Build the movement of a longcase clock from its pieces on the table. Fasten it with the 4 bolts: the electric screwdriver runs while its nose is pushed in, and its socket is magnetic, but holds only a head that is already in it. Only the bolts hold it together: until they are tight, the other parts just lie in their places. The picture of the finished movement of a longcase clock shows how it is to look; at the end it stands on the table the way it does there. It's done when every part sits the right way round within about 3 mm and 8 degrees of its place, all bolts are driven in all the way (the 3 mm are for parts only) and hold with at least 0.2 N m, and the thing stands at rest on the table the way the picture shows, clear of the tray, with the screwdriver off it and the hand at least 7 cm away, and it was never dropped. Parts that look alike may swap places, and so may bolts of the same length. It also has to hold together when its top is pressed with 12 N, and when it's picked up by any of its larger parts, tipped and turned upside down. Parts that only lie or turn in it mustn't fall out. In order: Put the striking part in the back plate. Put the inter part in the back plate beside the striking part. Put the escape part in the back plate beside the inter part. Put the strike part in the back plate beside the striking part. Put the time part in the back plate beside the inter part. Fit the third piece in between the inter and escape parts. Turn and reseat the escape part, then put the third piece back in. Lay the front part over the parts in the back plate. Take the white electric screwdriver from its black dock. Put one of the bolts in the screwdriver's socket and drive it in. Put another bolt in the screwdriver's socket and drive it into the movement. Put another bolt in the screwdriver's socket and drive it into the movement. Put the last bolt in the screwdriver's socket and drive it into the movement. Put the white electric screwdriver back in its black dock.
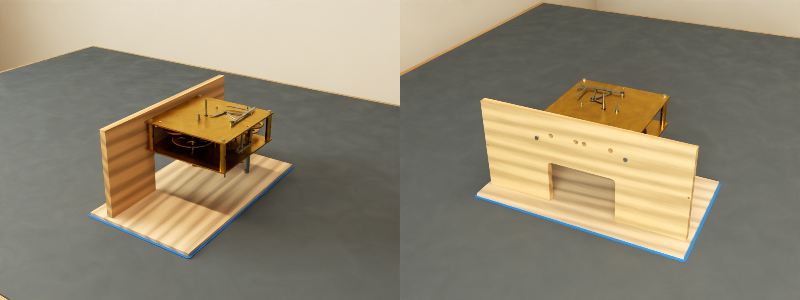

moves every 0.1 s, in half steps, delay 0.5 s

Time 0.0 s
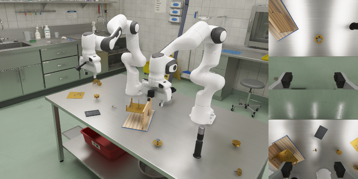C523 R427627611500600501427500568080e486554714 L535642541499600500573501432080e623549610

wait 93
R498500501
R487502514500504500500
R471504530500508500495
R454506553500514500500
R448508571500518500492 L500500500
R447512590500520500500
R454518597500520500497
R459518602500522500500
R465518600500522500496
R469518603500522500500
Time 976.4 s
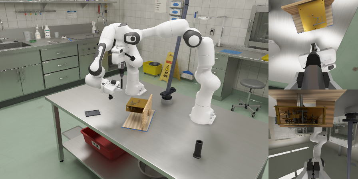C523 R481661635596518478522500598002e467561715 L480617635501600500453501412033e599556619

R500490500498500492500
R502492499497500486500
R502494499495500480500
R502494499495500480500
R500494500495498480500
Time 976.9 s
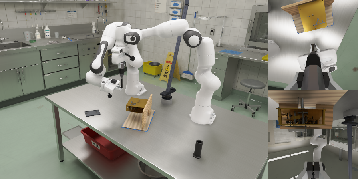C523 R481660635595523478522500598002e471558716 L480617635501600500453501412033e599556619

R503494501495498480500
R503496501495500480500
R502496499497500486500
R500496500498500492500
R500500500
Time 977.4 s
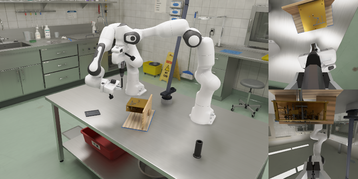C523 R481658635597510478522500597002e467561715 L480616635501600500453501412033e599556619

R500508500
R501510502
hold
hold
hold
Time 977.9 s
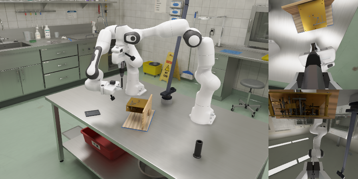C523 R481658635597498478522500597003e461565713 L480616635500600501453501412033e599556619

hold
R498500501500500500514
R500500500500500500508
hold
hold
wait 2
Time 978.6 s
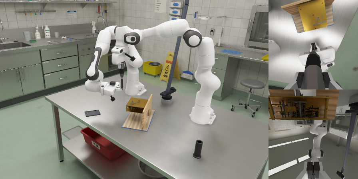C523 R482660635598498478522500598002e459566713 L480617635501600501453501412033e599556619

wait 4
R497500499
R491502500
R481504504
R472508507502500503500
R464512509502500508500
R462512510502500512500
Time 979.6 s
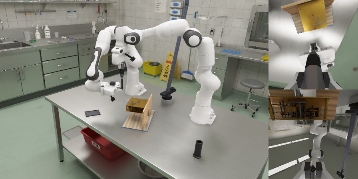C523 R482660635598498478522500598010e459566713 L480618635501600501453501412033e599556619

R465510508502500512500
R480506505
hold
hold
hold
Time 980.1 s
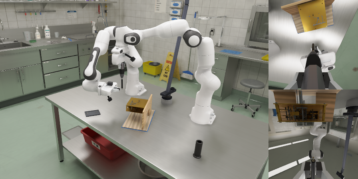C523 R475662636598501478522500598010e458567713 L480618635501600501453501412033e599556619

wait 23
R497500502498500505500 L511498499499500498500
R491498505494498510500 L526498497500500496500
R486496512490496519500 L548498496499500494500
R480496518485494527500 L568498494497500490500
R474496524479492537500 L582502495497500486500
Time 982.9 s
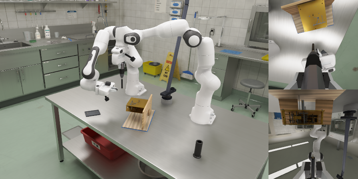C523 R471663637597506478522500598010e458567714 L480618635501600501453501412033e599556619

R469498531475490546500 L588508494496500484500
R465496536472486552500 L590516493496500484500
R464498539473482554500 L590522493497500486500
R464500539475480553500 L582532495497500486500
R462500538476476555500 L571536496497500486500
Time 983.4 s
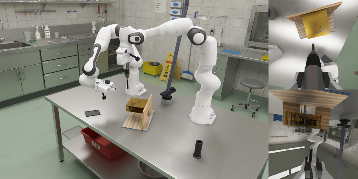C523 R468663640596519480518512598010e462564716 L492618634506600499453502412033e606553620

R460500539478472554500 L552540498
R461502541482470554500 L531538501499500494500
R459504541484468553500 L514536501
R456506541486466552500 L504532500
R455506539490464552500 L502522499
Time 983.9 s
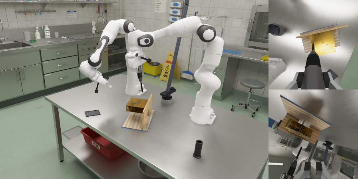C523 R459662650581557483491539592010e478554723 L515624633519598496454505412033e621549622

R460506539493462552500 L500508500
R462506538496460550500e558498513
R462510538499460547500
R465510531501464543500
R471508526502470536500
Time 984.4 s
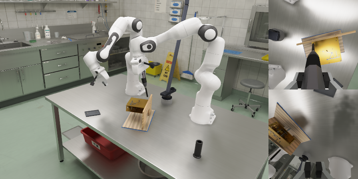C523 R448663661550586490447539575010e495549729 L521634633523597495454506411033e624549623

R477506520502476529500
R484506516502484520500
R492504509501490513500
hold
hold
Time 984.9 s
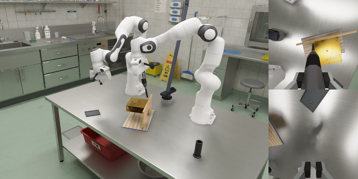C523 R438665670513599499414512549010e507549733 L521635633523597495454506412033e623549623

hold
hold
hold
hold
hold
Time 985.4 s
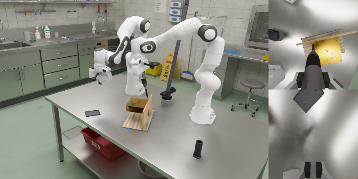C523 R435666673500600500408500539010e511549734 L521635633523597495454506412033e623549623

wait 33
L500502500
L503508501
L505512502
L504512500
L502510499
L500506500
L498502501
L497500502
L498502501
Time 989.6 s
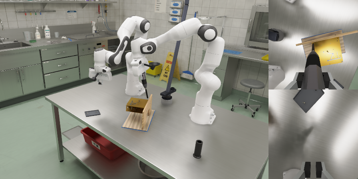C523 R435666673500600500408500539010e511549733 L521637633523597495454506411033e623549623

L503500498500500504500
L510498497501500511500
L518494495503500514500
L521494493503500517500
L522494494503500517500
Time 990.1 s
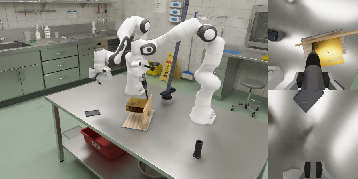C523 R435666673500600500408500539010e511549733 L521638633523597495454506411033e623549623

L520496495504500516500
L521498493504500516500
L521498493502500515500
L520498495502500515500
L516498496501500511500
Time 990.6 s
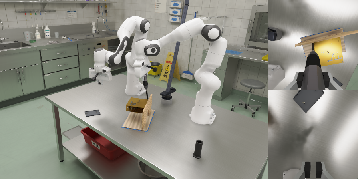C523 R435666673500600500408500539010e511549733 L525638632515599497454505412033e631548624

L508498498
hold
hold
hold
hold
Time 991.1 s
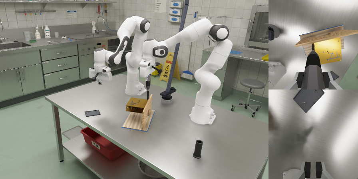C523 R435666673500600500408500539010e511549733 L530638631501600501453501412033e644549626

hold
hold
hold
hold
hold
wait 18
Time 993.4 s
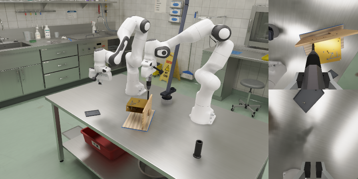C523 R435666673500600500408500539010e511549733 L531638630499600501453501412033e646549626

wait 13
L500504500
L500510500
L502512499
L502512499
hold
hold
hold
L502510499
hold
hold
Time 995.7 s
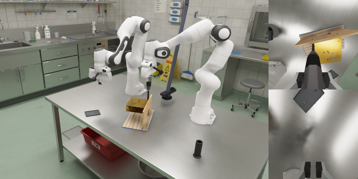C523 R435666673500600500408500539010e511549733 L531639630499600502453501412033e645549626

L502510499
hold
hold
L500510500
hold
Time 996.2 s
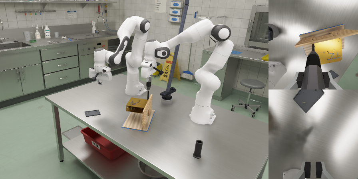C523 R435666673500600500408500539010e511549733 L531639630499600502453501412033e645549626

L502510499
hold
L502510499
hold
hold
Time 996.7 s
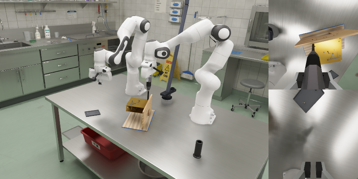C523 R435666673500600500408500539010e511549733 L531640631499600502453501412033e645549626

L502510499
hold
L502512499
hold
L502510499
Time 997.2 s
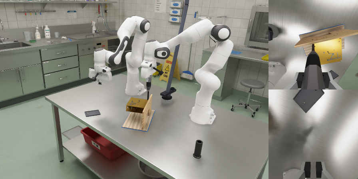C523 R435666673500600500408500539010e511549733 L531640631499600502453501412033e645549626

hold
hold
hold
hold
hold
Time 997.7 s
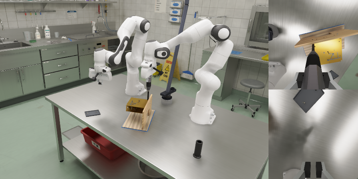C523 R435666673500600500408500539010e511549733 L531640631499600502453501412033e645549626

hold
hold
hold
R499502494500498500500 L502506499
R497510479500492500500 L502498499
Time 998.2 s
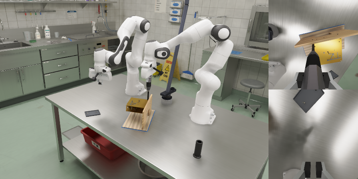C523 R435666673500600500408500539010e511549733 L531640630499600502453501412033e645549626

R498520460500482500500 L501490497
R495532438500470500500 L499480498497500499500
R494542421500462500500 L499464498
R495552413500460500500 L499446498
R496558412499458498500 L493442492
R497564417499456498500 L475440473
R496572424498456501500 L457444453
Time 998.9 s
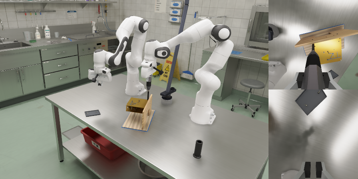C523 R435668669500600500406500533010e506549731 L531639630499600502453501412033e646549626

R497580433498458501500 L446452437
R498582444497460499500 L440464431
R497578458497466499500 L439474429
R499568473498476501500 L445484435
R500556488 L458490450
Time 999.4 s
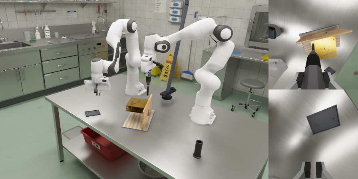C523 R433682647501600501400501496010e479554720 L529627628499600500453500412033e647550626

R498538497498498501500 L472494467
R498518501 L488496486
L496498498
hold
L500498500
